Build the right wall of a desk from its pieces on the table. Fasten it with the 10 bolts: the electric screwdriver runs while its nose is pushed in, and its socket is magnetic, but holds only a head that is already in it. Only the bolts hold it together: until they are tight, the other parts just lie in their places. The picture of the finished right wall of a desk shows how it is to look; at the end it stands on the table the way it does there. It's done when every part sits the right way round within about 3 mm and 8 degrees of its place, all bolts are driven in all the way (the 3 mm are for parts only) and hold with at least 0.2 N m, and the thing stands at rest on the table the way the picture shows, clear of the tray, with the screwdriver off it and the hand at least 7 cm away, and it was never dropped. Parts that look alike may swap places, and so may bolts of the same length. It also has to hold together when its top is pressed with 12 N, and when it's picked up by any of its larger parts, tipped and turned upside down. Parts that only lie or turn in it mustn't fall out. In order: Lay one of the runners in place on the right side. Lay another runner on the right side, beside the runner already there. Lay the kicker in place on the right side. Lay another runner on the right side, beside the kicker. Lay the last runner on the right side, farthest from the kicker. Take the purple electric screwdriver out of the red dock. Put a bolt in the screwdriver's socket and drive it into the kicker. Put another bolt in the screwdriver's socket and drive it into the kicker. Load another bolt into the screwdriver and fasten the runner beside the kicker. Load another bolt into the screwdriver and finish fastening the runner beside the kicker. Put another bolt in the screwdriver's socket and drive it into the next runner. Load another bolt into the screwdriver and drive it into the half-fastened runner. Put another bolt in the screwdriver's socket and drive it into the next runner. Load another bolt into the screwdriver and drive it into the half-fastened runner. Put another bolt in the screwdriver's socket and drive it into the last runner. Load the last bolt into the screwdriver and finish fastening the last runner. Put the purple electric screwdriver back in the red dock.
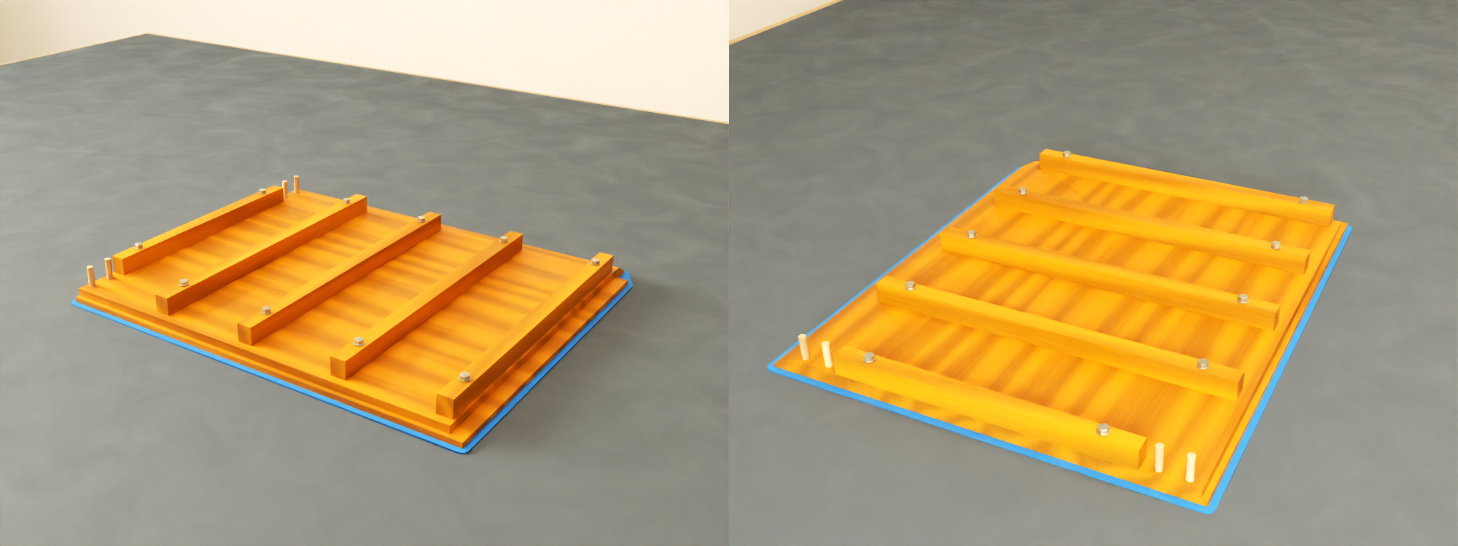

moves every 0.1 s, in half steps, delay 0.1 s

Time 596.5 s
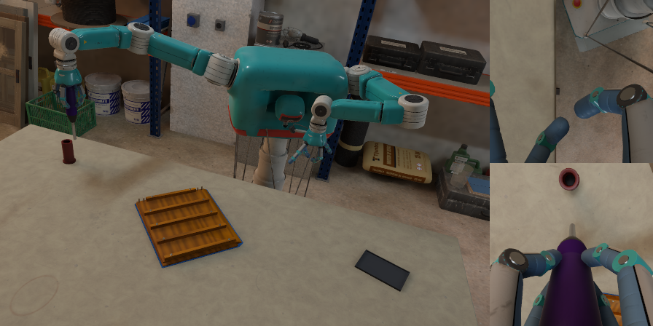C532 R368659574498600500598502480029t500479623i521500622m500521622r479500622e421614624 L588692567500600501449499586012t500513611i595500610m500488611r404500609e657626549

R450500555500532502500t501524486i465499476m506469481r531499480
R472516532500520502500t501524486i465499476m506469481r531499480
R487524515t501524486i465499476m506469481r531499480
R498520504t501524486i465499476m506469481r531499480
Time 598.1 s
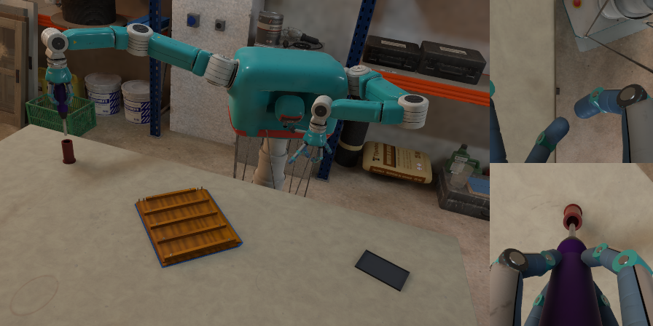C532 R359664584498600500592502461028t500480622i521500622m500521622r479500622e421614623 L588692567500600501449499586012t500513611i595500610m500488611r404500609e657626549

Rt501524486i465499476m506469481r531499480
Rt501524486i465499476m506469480r531499480
Rt501524486i465499476m506469480r531499480
R500498500t501524486i466499476m506469480r531499480
R500506502t501524486i466499476m506469480r531499480
R500518502498502498500t501524486i465499476m506469480r531499480
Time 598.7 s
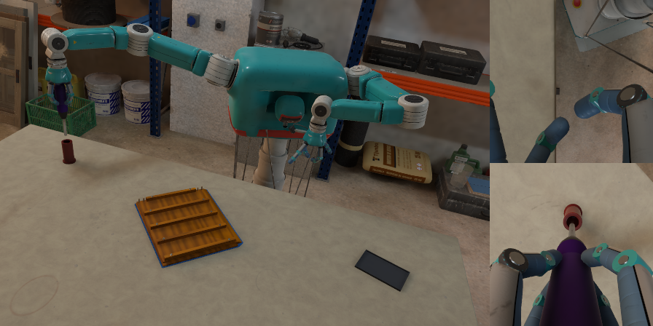C532 R359665584498600500592502461028t500480622i521500622m500522622r479500622e421614623 L588692567500600501449499586012t500513611i595500610m500488611r404500609e657626549

R498532502t501524486i465499476m506469480r531499480e496516500
R498546500t501524486i465499476m506469480r531499480
R500556500t501524486i465499476m506469480r531499480
R500562502t501524486i465499476m506469480r531499480
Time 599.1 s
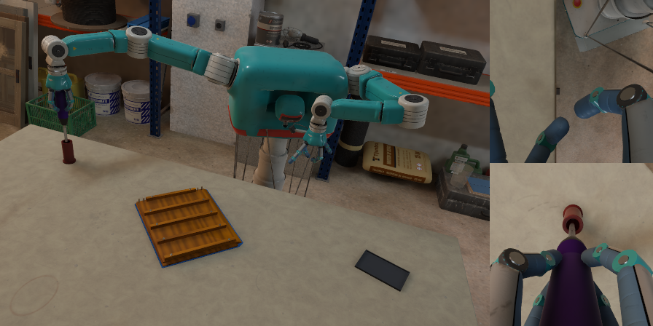C532 R359674583499600499592501460028t500480622i521500622m500522622r479500622e420618623 L588691567500600501449500586012t500513611i595500610m500488611r404500609e657626549

R502562502t501524486i465499476m506469480r531499480
R502550502t501524486i465499476m506469480r531499480
R500534502t501524486i465499476m506469480r531499480
R500522502t501524486i466499476m506469480r531499480e498516496
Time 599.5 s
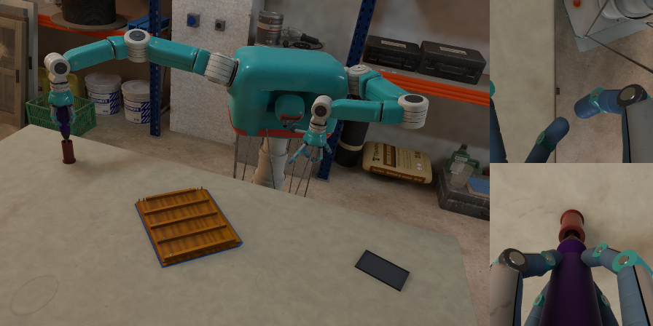C532 R359688584499600499592501460028t500480622i521500622m500522622r479500622e419620622 L588692567500600501449499586012t500513611i595500610m500488611r404500609e657626549

R500516502t501524486i466499476m506469480r531499480
R500508504t501524486i465499476m506469480r531499480
R500500502t501524486i465499476m506469480r531499480
Rt501524486i466499476m506469480r531499480
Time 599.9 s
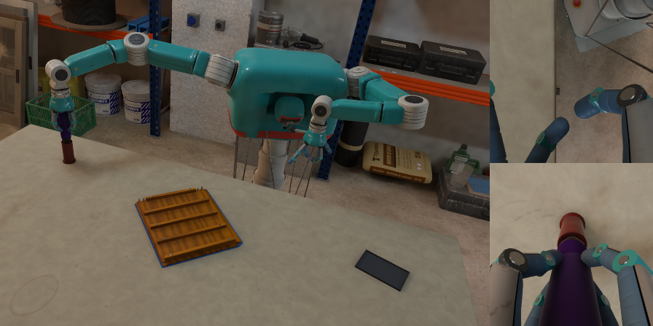C532 R359691584499600499592501460028t500480622i521500622m500521622r479500622e419622622 L588691567500600501449499586012t500513611i595500610m500488611r404500609e657626549

R500498502t501524486i466499476m506469480r531499480
Rt501524486i465499476m506469480r531499480
Rt501524486i466499476m506469480r531499480
Rt501524486i466499476m506469480r531499480
R500500502t501522488i468499480m502471483r529499483
Rt500510496i484499493m503486494r514499494
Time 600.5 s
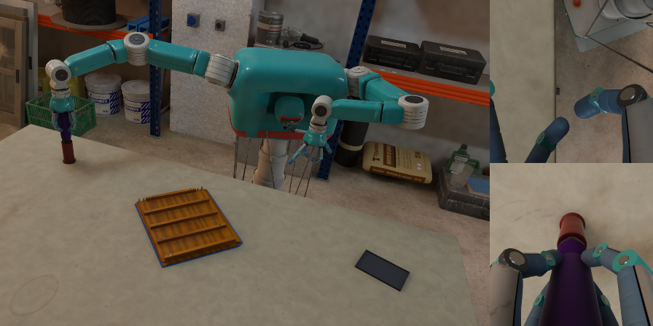C532 R359691584499600499592501460029t500479623i521500623m500522622r479500622e419622622 L588692567500600501449499586012t500513611i595500610m500488611r404500609e657626549

Rt500499500i500500501m500500501r500500501
Rt500498500i501500500m500502500r499500500
Rt500498500i502500500m500503500r498500500
Rt500497499i503500499m500503499r497500499
Rt500490500i510500500m500510500r490500500
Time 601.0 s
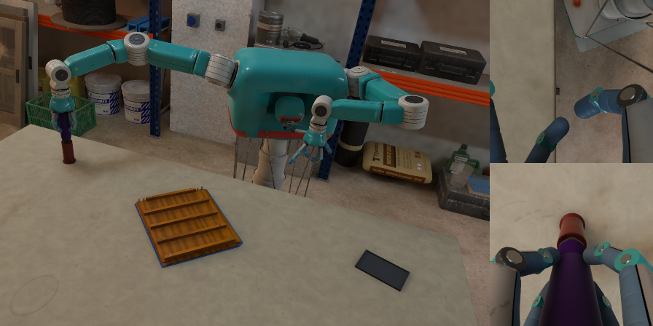C532 R359692584499600499592501460035t500476623i524500623m500525622r476500623e419622622 L588692567500600501449499586012t500513611i595500610m500488611r404500609e657627549

Rt500482500i518500500m500518501r481500500
Rt500483500i518500500m500517501r482500500
Rt500489500i512500500r488500500
hold
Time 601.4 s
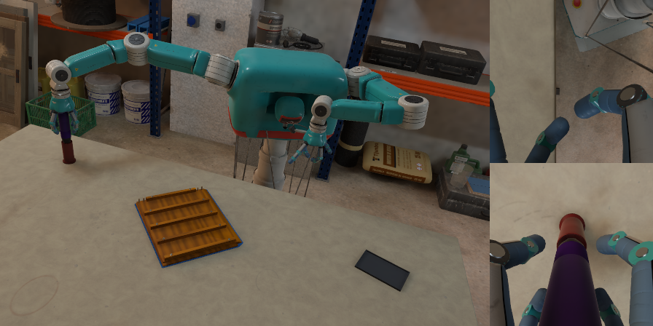C532 R359692584499600499592501460071t500458623i542500623m500542623r458500623e419622622 L588692567500600501449499586012t500513611i595500610m500488611r404500609e657626549

hold
hold
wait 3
R500496500
R500478500
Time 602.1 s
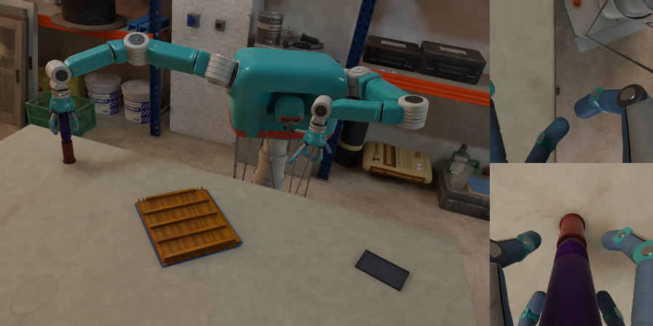C532 R359692584499600499592501460074t500456623i544500623m500544623r456500623e419622622 L588692567500600501449499586012t500513611i595500610m500488611r404500609e657626549

R500452502
R500430504
R500416502
R500410500
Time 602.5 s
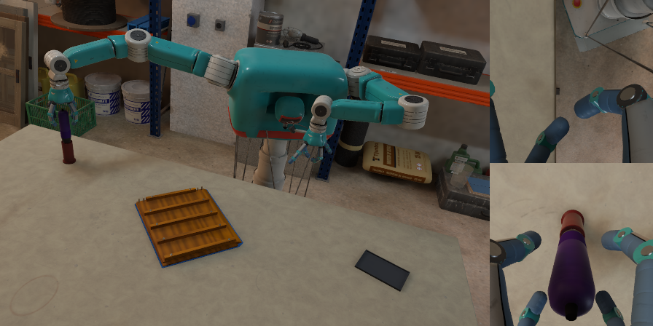C532 R359678584499600499592501460074t500456623i544500623m500544623r456500623e420618623 L588692567500600501449499586012t500513611i595500610m500488611r404500609e657626549

R500414500e502484498
R500432500
R498454500
R498474500
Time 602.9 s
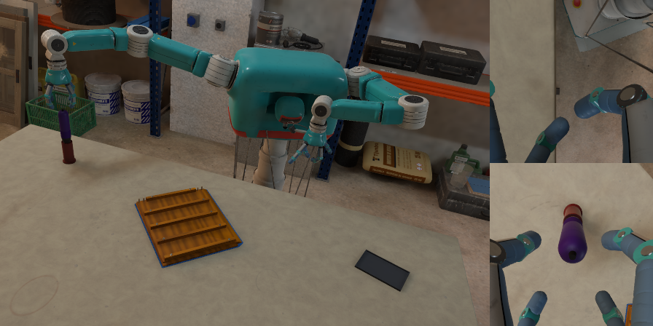C532 R358664584499600499592501460074t500456623i544500623m500544623r456500623e421615622 L588692567500600501449499586012t500513611i595500610m500488611r404500609e657626549

hold
hold
hold
hold
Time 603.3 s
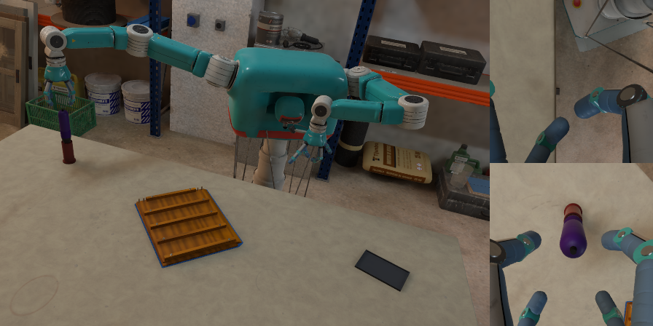C532 R358663584499600499592501460074t500456623i544500623m500544623r456500623e421615622 L588692567500600501449499586012t500513611i595500610m500488611r404500609e657626549

hold
hold
hold
hold
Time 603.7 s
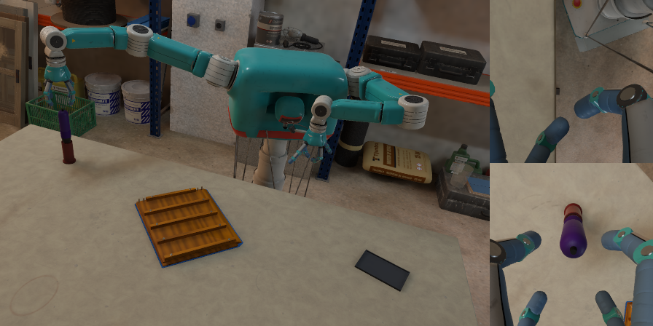C532 R358663584499600499592501460074t500456623i544500623m500544623r456500623e421615622 L588692567500600501449499586012t500513611i595500610m500488611r404500609e657626549

hold
hold
hold
hold
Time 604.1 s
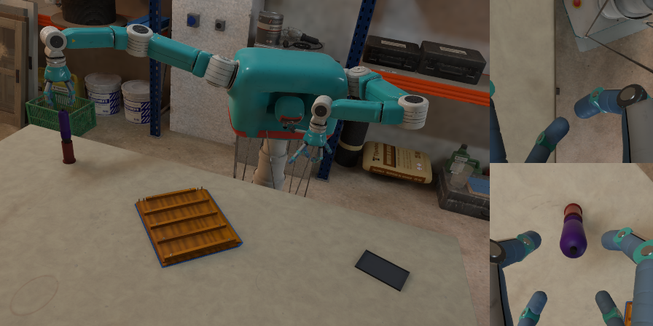C532 R358663584499600499592501460074t500456623i544500623m500544623r456500623e421615622 L588692567500600501449499586012t500513611i595500610m500488611r404500609e657626549

done
